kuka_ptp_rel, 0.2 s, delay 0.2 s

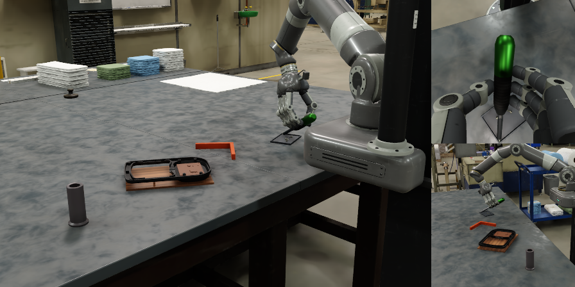R joints 26 56 -9 68 -30 101 -135, 526 -312 85, -45 17 -88, 35 94 0, 24, tips 0 -26 175, 30 22 178, 0 21 178, -30 21 178. Torso joints 704. Base. Camera -533 1065 542, 70 -64 -30, -68 -73 -1

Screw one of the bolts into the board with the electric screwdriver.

PTP_REL {A1 0.35, A2 0.04, A3 0.22, A4 -0.29, A5 -1.48, A6 -0.74, A7 -3.07}
GRIP(9.3)
